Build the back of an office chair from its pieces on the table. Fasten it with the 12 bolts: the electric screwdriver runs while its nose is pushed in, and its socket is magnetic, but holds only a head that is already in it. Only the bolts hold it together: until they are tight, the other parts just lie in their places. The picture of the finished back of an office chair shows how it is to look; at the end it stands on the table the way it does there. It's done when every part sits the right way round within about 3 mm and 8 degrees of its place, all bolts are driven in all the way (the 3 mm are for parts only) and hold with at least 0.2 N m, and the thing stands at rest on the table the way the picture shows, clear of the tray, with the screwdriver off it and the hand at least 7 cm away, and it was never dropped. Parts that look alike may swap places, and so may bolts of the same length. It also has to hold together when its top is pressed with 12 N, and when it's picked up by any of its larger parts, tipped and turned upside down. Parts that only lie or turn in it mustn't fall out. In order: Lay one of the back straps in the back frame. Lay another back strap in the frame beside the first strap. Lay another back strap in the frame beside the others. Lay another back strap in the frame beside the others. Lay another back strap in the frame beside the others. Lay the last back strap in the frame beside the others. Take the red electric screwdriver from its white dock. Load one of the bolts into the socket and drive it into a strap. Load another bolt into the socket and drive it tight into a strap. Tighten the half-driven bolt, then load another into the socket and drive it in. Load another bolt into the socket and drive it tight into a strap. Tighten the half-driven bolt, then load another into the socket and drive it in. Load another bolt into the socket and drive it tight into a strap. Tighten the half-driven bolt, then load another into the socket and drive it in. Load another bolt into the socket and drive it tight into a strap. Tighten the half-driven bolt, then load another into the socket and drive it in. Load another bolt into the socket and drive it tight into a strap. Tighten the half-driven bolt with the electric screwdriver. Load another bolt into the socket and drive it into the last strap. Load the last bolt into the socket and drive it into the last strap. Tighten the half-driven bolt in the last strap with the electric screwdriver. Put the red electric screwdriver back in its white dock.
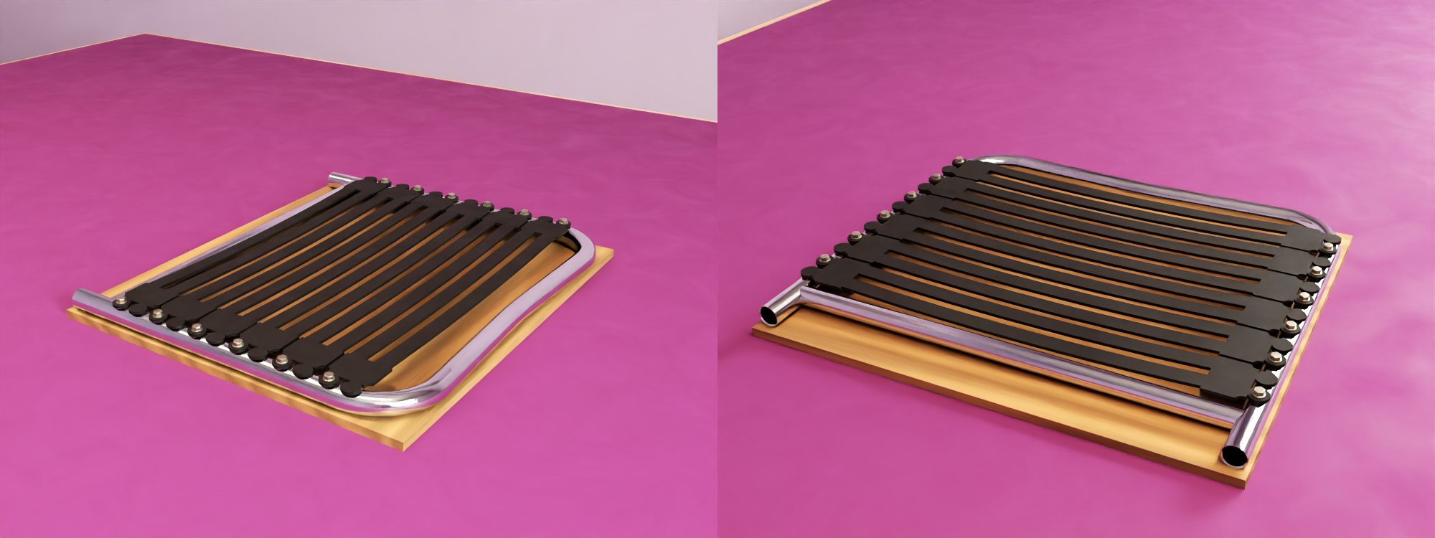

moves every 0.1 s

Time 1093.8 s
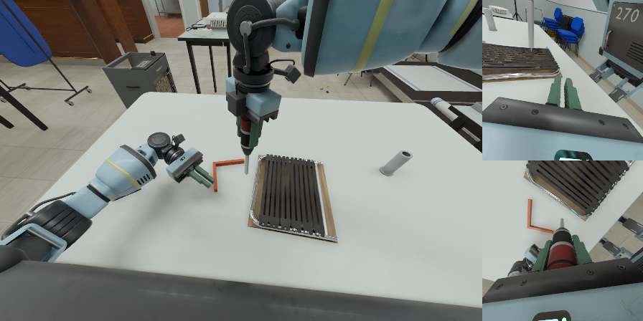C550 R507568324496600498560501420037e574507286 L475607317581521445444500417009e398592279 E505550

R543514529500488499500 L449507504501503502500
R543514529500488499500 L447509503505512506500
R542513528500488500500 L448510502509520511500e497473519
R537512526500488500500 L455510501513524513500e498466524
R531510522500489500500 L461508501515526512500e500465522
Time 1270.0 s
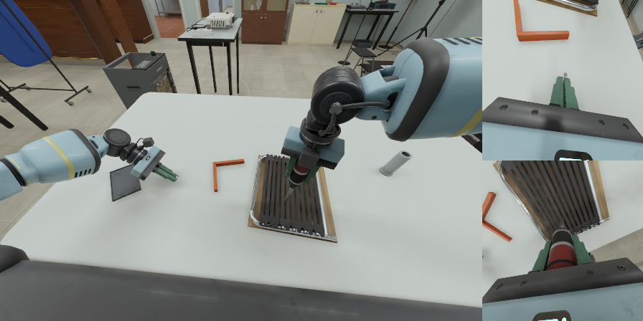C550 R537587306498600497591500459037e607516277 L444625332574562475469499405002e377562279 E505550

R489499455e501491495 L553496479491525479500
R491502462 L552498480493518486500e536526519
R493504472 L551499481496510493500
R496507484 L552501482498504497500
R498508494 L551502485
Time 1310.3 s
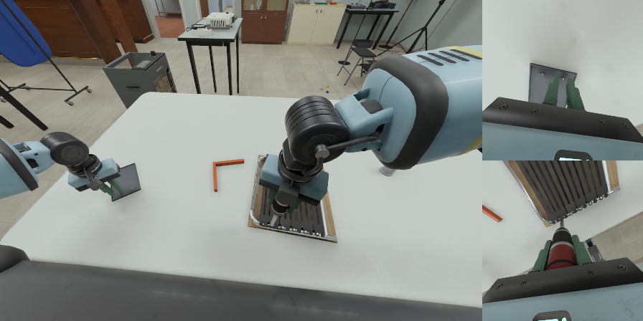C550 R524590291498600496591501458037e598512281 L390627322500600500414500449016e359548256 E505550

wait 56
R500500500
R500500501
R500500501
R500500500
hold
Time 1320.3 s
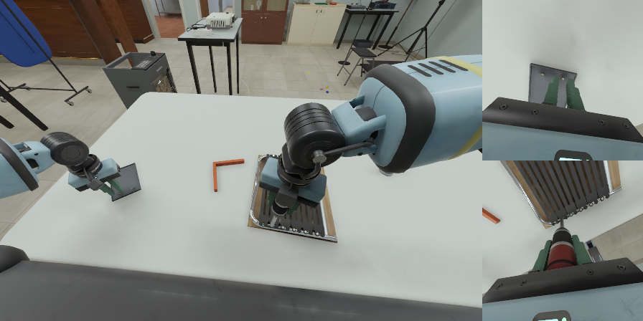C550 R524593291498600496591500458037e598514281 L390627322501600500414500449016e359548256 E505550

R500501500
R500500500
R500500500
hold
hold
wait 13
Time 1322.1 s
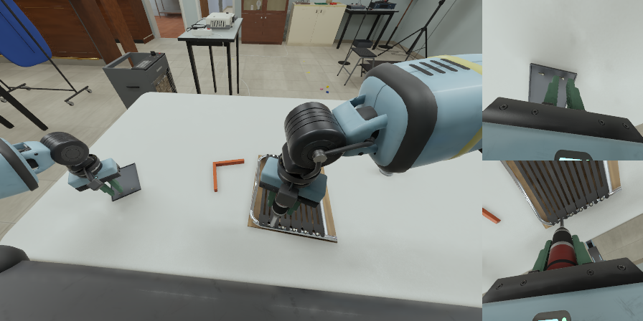C550 R524592291498600496591500458037e598514281 L390627322501600500414500449016e359548256 E505550

R498495502500499500500 L500504501
R494486504500498500500 L500510502
R485480511500495500500 L499512501
R474482518500489500500 L499511500
R468487523500484500500e468499512 L499507500
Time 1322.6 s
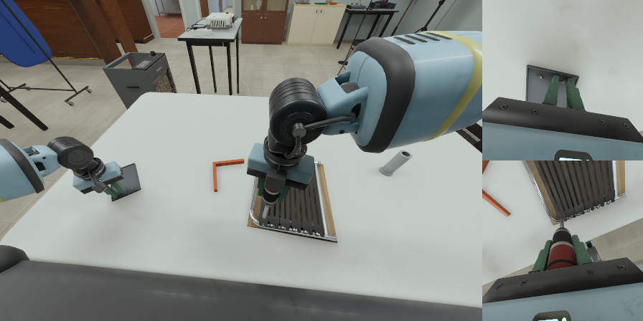C550 R516586297499600496595500469037e592512283 L390632322500600500414500449016e360549257 E505550

R469490524501482500500 L500504500e501499502
R471491522501482500500 L500501500500500500484
R471490522500482501500
R470492522500483501500 L500500499500503500500
R469490523501483500500 L500498500500507500500
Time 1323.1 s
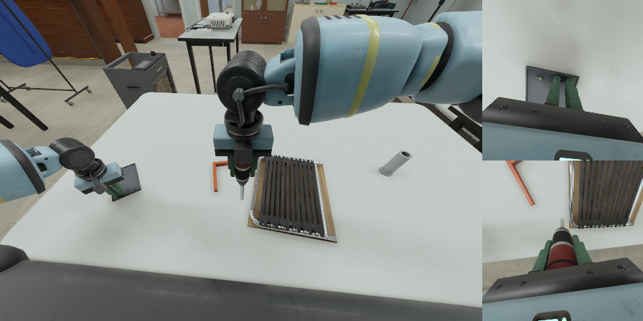C550 R500582309500600496600500502037e575514289 L390633322500600500413500451012e360550257 E505550

R473493520501487500500 L500496501500510500500
R480499515500492500500 L500495501500514500500
R489501509500496500500 L500495502500517500500
R496500503 L499496503500518500500
L498498504500518500500
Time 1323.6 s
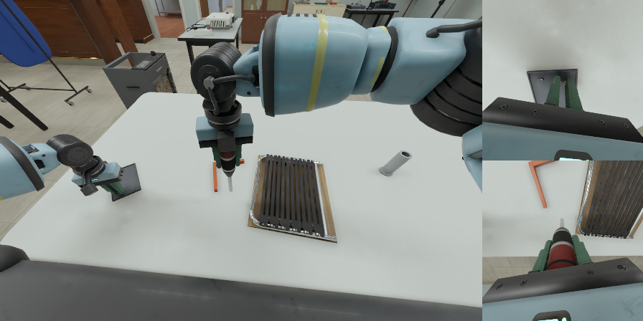C550 R492581315500600496599500513037e564517291 L390631324500600500402500478012e360549257 E505550

L498499504500518500500
L498500504500518500500
L498501503500518500500
L498503502500517500500
L499504502500516500500
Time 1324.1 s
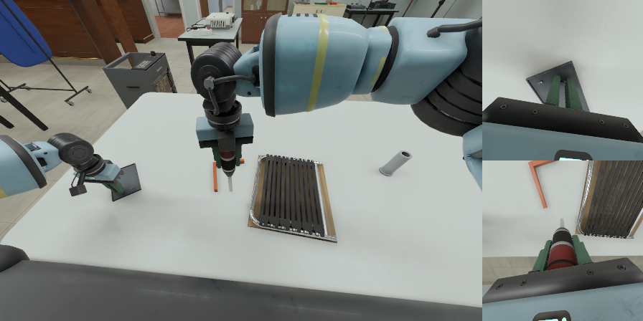C550 R493581315500600496599500513037e565517291 L389631325501600500401501511012e361550259 E505550

L499505501500514500500
L500504501500511500500
L500503500500506500500
hold
L500500500500501500515
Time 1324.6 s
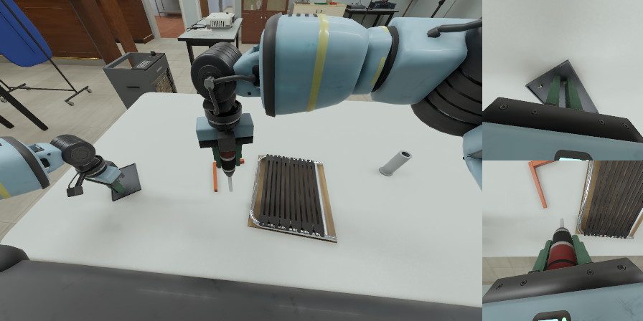C550 R493581315500600496599500513037e565517291 L389633326501600500403501525013e361551259 E505550

hold
L500497500500500500494
L500491500
L500488499
L500489499
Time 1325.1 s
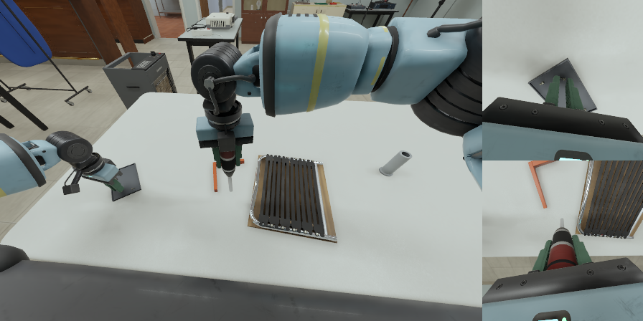C550 R493581315500600496599500513037e565517291 L389629326501600500403501525014e361550258 E505550

L500492500
hold
hold
hold
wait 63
L500497500501506500500
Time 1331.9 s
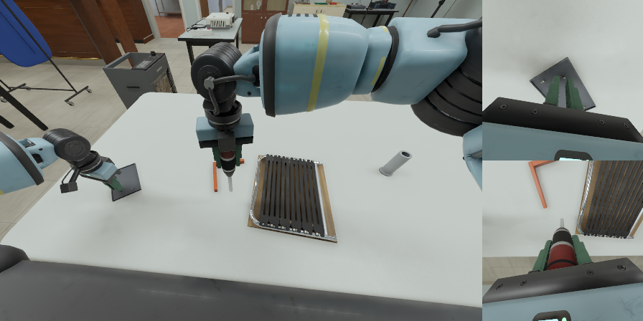C550 R493581315500600496599500513037e565517291 L389628326501600500403501525014e360549258 E505550

L500494500502515500503e498495497
L500493500503526499500
L501495501504536498497
L502497500504542497500
L502498500503544496500
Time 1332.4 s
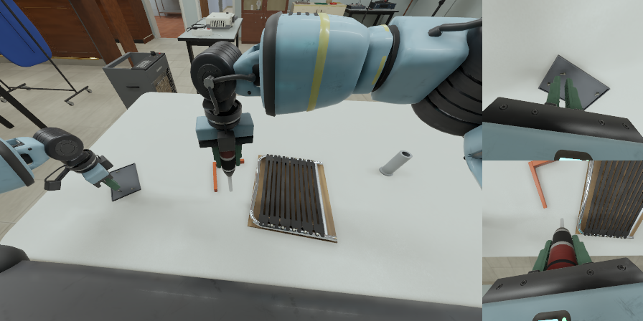C550 R493581315500600496599500513037e565517291 L389625326505600504429500570011e359548255 E505550

L502499499503545495500
L503501499502545495500
L502502498501543496500e501499503
L502503498501541495503
L501504499501531496500
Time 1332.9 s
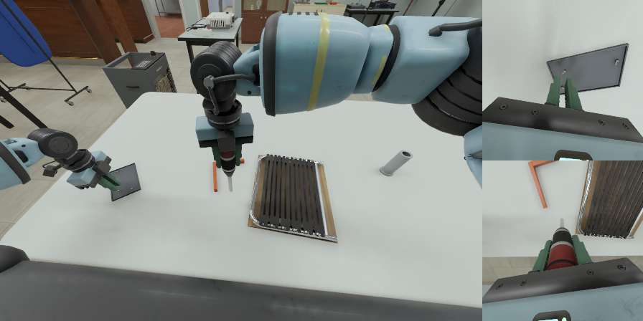C550 R493581315500600496599500513037e565517291 L390625325516599499501500600014e359548255 E505550

L501507499500519498496
L501506499500509499500
hold
hold
hold
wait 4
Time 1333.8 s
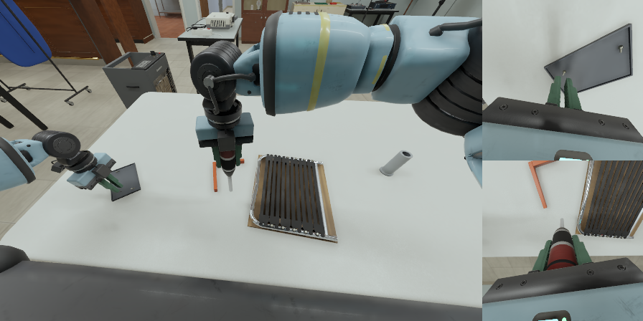C550 R493580315500600496599500513037e565517291 L391627325518598497519500598009e360548257 E505550

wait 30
L500502500500501500500
L502506499500504500500
L503510499500506500500
L502512499
L501509500
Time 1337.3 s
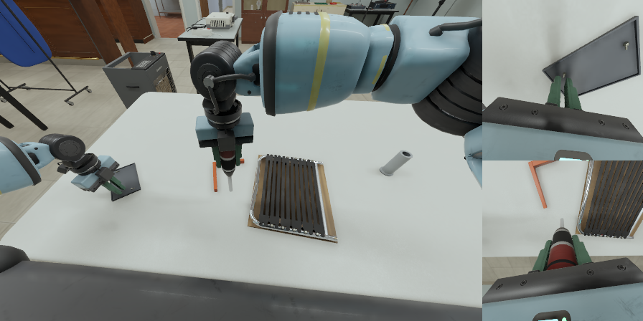C550 R493580315500600496599500513037e565517291 L392631324517598496525500597009e361550258 E505550

L500504500
L500501500
L500501500500500500491
hold
hold
